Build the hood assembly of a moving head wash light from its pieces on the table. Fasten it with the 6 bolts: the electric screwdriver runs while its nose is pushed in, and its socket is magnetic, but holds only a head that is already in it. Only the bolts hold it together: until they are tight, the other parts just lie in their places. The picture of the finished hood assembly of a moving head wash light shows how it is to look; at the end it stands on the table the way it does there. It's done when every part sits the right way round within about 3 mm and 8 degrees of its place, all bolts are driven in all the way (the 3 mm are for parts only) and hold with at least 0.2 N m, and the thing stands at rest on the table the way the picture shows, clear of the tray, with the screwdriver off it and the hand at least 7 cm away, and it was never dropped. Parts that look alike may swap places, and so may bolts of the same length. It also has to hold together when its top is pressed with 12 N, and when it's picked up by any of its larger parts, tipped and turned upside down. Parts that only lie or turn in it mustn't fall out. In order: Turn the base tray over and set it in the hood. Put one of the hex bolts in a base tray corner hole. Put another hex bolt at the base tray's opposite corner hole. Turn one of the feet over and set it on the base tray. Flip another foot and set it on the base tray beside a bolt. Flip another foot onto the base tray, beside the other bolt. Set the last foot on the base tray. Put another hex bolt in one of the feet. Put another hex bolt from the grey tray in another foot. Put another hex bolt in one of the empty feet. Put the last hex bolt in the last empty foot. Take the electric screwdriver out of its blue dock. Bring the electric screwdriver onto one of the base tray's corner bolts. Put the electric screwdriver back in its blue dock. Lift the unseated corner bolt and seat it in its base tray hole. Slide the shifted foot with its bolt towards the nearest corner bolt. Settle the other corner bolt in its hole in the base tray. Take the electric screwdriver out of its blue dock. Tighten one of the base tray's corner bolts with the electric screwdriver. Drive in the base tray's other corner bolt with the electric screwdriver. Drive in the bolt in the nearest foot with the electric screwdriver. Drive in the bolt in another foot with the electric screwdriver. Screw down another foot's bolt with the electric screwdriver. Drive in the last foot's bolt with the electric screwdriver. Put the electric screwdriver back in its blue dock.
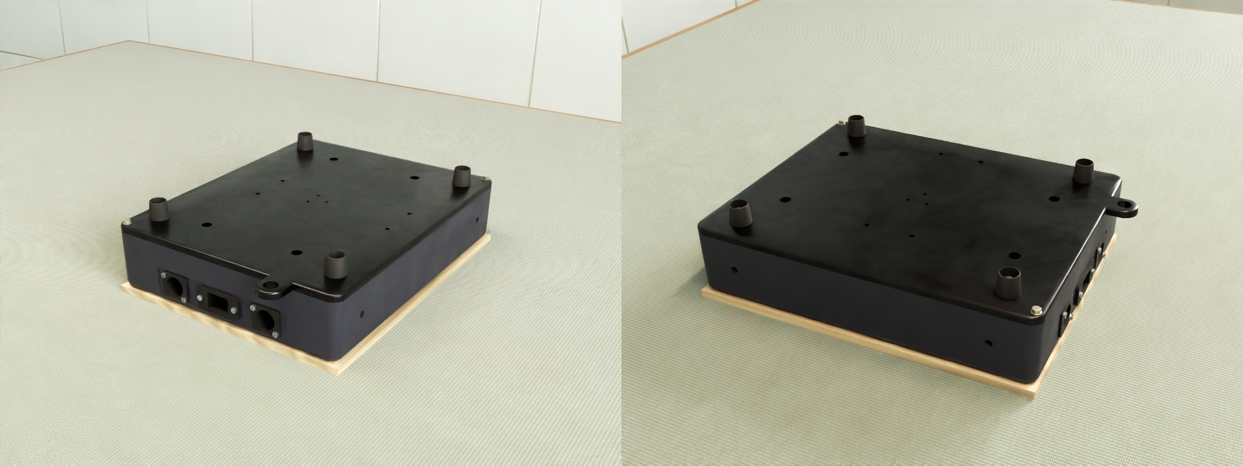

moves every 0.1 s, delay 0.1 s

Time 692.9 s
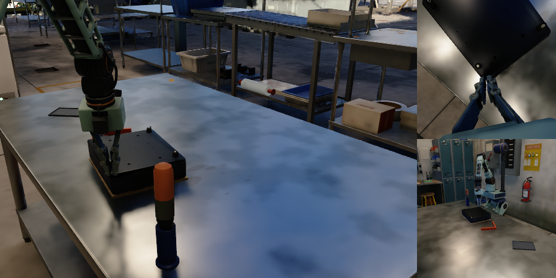C522 R440610473498598518600501509004e432481397

hold
hold
hold
hold
hold
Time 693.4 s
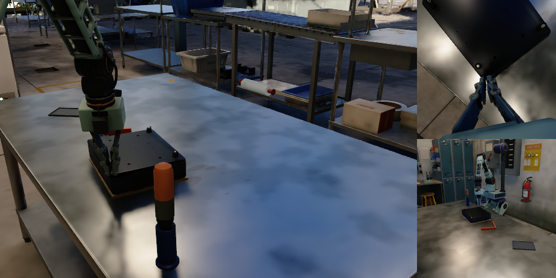C522 R440610473498598518600501509004e432481397

hold
hold
hold
hold
hold
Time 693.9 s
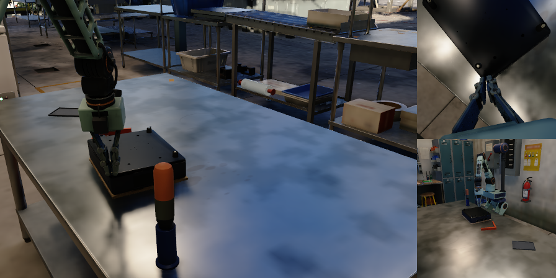C522 R440610473498598518600501509004e432481397

hold
hold
hold
hold
hold
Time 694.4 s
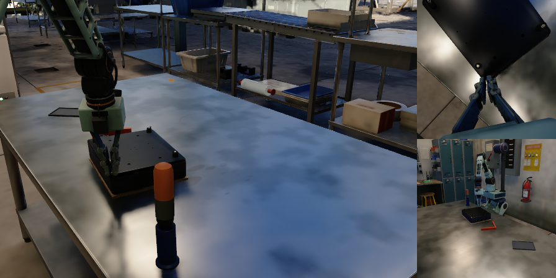C522 R440610473498598518600501509004e432481397

hold
hold
hold
hold
hold
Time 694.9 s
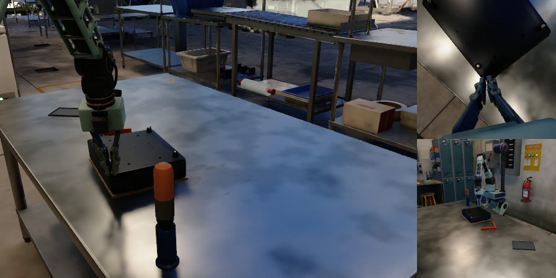C522 R440610473498598518600501509004e432481397

hold
hold
hold
hold
hold
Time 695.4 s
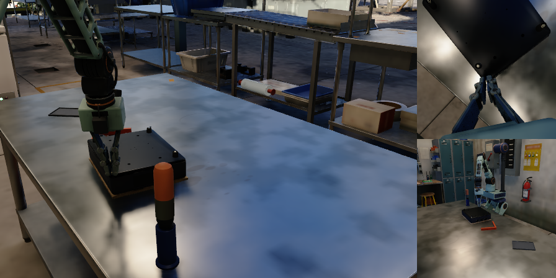C522 R440610473498598518600501509004e432481397

hold
hold
hold
hold
hold
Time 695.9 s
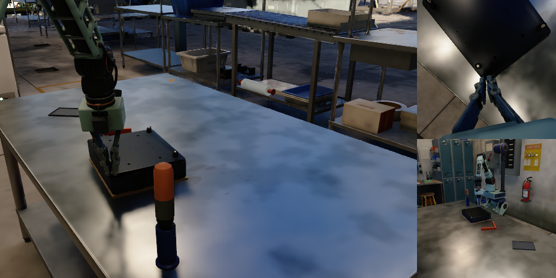C522 R440610473498598518600501509004e432481397

hold
hold
hold
hold
hold
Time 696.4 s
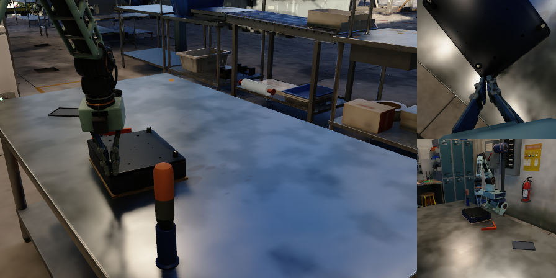C522 R440610473498598518600501509004e432481397

hold
hold
hold
hold
hold
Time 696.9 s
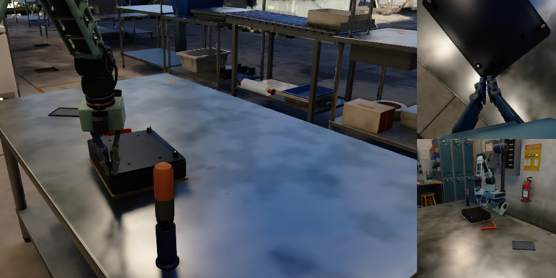C522 R440610473498598518600501509004e432481397

hold
hold
hold
hold
hold
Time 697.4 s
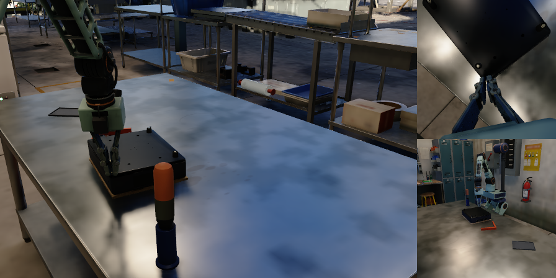C522 R440610473498598518600501509004e432481397

R500499500500498500500
R500499500500491498500
R499499499500485496500
R499499499501483495500
R499499499500482496500
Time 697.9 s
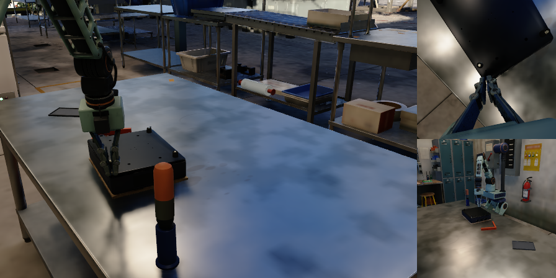C522 R440610473499598517598498522004e433481397

R500499500500482496500
R500499500500486496500
R500498500500499499500
R501498500500512503500
R501498500500517505500
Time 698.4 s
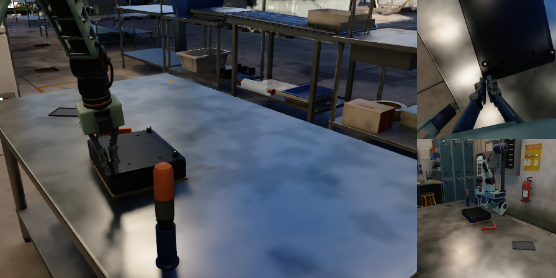C522 R439610473501598518589491545004e433481397

R501498500500518505500
R501498500500518505500
R501498500500518505500
R501498500500518504500
R501498500500517504500
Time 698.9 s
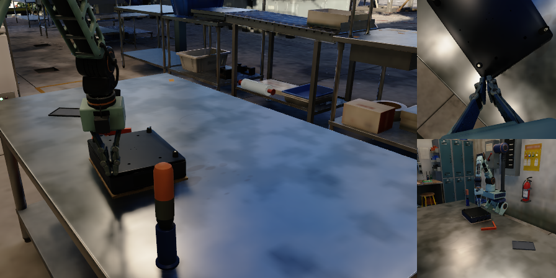C522 R440610473497598517599501515004e433481397

R501498500500517505500
R501499500500518505500
R500500500500517504500
R501499500500514503500
R500499500500502500500
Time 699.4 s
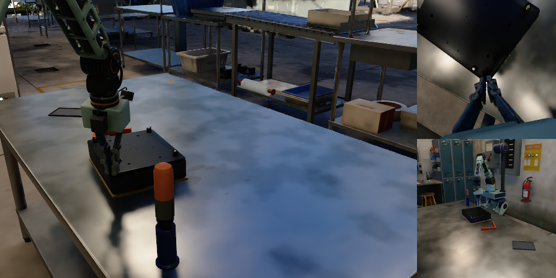C522 R440610473494598518597510479004e433481397

R500499500501489497500
R500499500501483495500
R500499499501482495500
R500499499501482495500
R500499499500482495500
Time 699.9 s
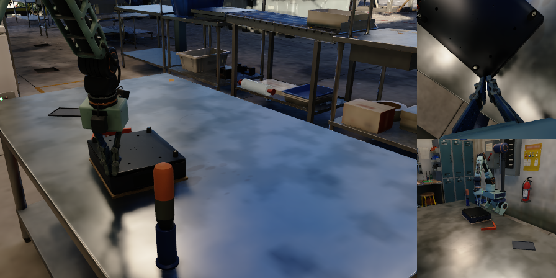C522 R440610473496598518600505495004e432481397

R499498500500482495500
R499499500500482495500
R499499499501482495500
R500499500501483496500
R500498500501483496500
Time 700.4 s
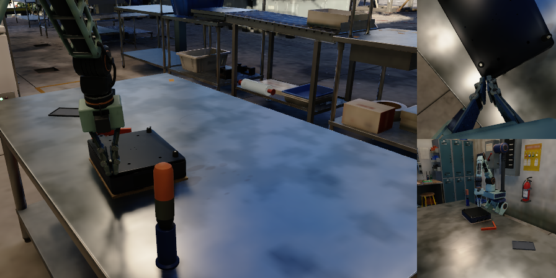C522 R440610473499599517596496528004e433481397

R500499500500486496500
R500499500500499499500
R500499500500511503500
R500499500501517505500
R500499500500518505500
